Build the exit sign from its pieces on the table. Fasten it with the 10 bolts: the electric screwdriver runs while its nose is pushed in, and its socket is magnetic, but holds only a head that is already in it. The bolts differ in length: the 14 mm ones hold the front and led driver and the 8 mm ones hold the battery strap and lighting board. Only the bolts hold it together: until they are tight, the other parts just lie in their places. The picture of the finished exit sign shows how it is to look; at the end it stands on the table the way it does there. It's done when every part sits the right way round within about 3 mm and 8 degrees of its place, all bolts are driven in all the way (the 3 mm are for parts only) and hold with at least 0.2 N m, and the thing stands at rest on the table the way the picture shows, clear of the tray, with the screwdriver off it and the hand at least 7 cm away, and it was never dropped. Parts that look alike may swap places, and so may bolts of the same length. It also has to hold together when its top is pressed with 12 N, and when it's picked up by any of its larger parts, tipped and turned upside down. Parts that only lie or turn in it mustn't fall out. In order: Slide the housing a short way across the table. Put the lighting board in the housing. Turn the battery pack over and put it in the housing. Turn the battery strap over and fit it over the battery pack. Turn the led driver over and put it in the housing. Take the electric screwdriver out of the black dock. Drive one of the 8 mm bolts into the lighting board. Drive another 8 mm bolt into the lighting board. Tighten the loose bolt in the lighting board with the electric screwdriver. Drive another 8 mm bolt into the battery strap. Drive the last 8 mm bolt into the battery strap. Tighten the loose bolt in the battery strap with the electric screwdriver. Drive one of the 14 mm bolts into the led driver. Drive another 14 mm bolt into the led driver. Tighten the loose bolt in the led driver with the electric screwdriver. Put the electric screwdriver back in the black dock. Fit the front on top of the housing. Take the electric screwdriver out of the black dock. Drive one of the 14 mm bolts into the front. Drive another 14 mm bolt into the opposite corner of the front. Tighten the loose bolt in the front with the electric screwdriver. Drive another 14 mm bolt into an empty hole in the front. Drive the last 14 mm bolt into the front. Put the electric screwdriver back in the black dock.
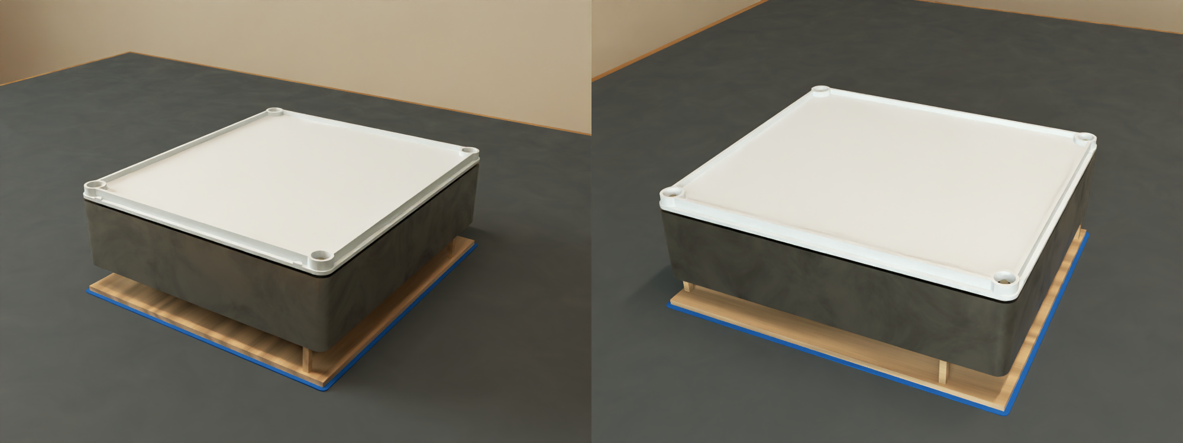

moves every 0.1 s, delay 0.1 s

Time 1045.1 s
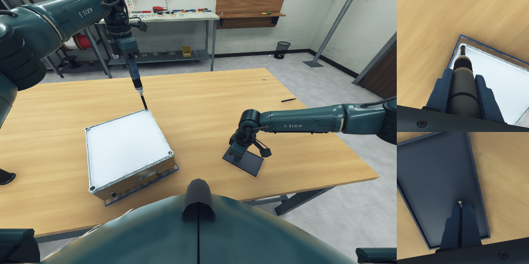C547 R541630328501600500441501419002e602544297 L441564378500600499564499423030e423520307 E500548

L500503500
L500502500500500501500
hold
hold
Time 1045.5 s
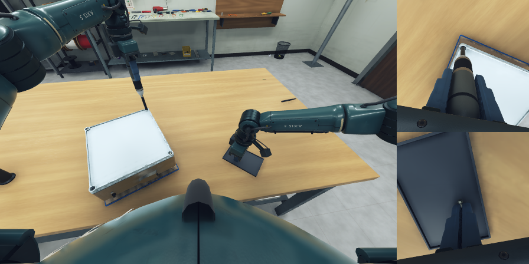C547 R541630328501600500441501419002e602544297 L441565378500600499564499423030e422520307 E500548

L500499500
hold
hold
hold
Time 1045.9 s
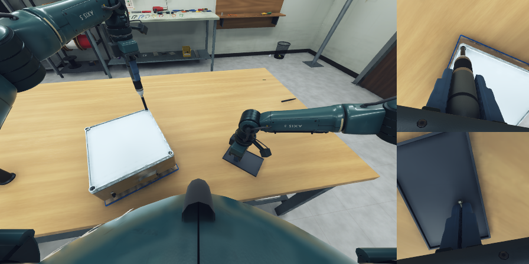C547 R541630328501600500441501419002e602544297 L441565378500600499564500423030e422520307 E500548

hold
hold
hold
L500500500
hold
hold
L499500500
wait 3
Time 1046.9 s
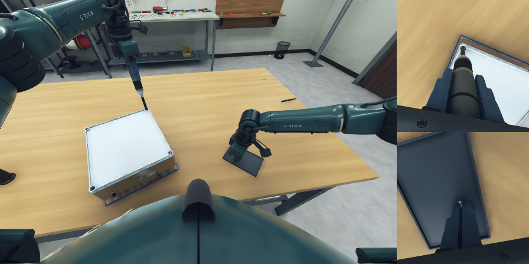C547 R541630328501600500441501419002e602544297 L441565378500600499564499423030e422520307 E500548

hold
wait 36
L500501500
L500503500
L500505500
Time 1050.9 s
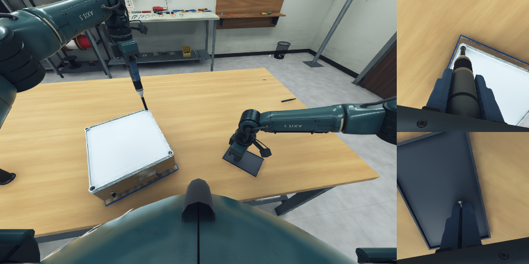C547 R541630328501600500441501419002e602544297 L441565378500600499564500423030e422520307 E500548

L499505501
L499505501
hold
hold
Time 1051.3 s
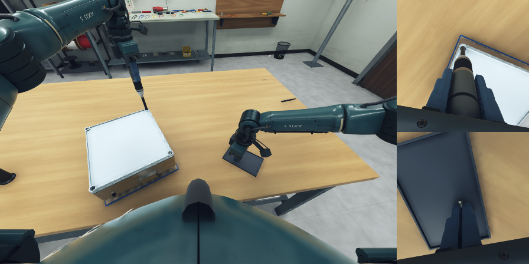C547 R541630328501600500441501419002e602544297 L441566378500600499564499423030e422521307 E500548

hold
L500505500
hold
hold
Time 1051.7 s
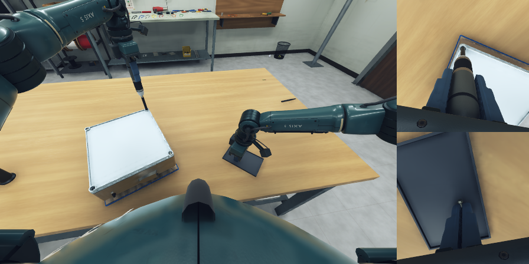C547 R541630328501600500441501419002e602544297 L441566378500600500564500423030e422521307 E500548

hold
L499505501
hold
hold
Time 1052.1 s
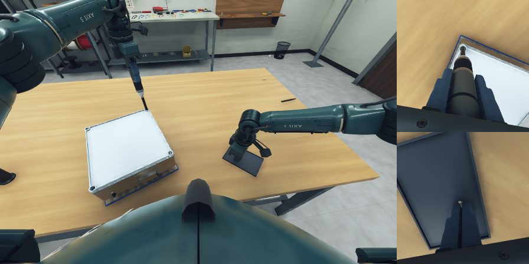C547 R541630328501600500441501419002e602544297 L441566378500600500564500423030e422521307 E500548

hold
hold
hold
L500505501
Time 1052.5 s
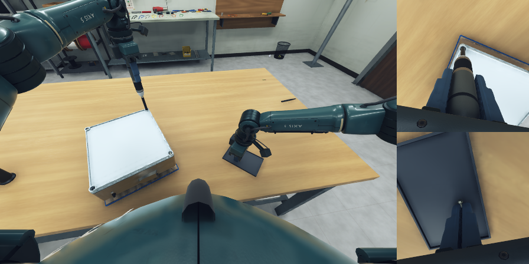C547 R541630328501600500441501419002e602544297 L441567378500600500564500423030e422521307 E500548

hold
hold
hold
hold
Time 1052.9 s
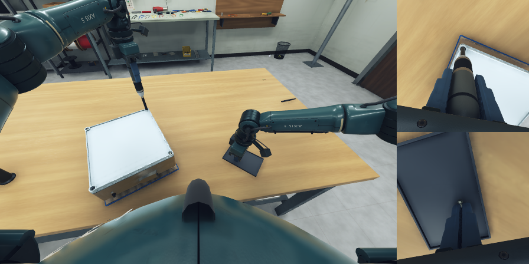C547 R541630328501600500441501419002e602544297 L441567378500600499564500423030e422521307 E500548

hold
L499505501
hold
hold
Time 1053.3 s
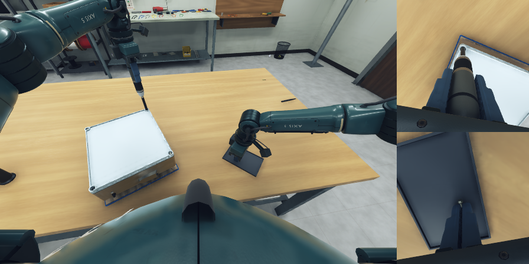C547 R541630328501600500441501419002e602544297 L441567378500600499564500423030e422521307 E500548

hold
hold
L500505501
hold
